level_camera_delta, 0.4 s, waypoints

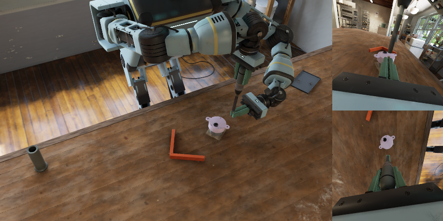R 276 706 850, 0 100 0, -59 0 81, 30. L 282 893 853, -89 3 -45, -45 0 89, 2. Base. Camera 1727, 1 72 70, 100 -1 0

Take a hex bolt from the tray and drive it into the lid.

R500499500500500500470 L499488499500501499502 B500500500
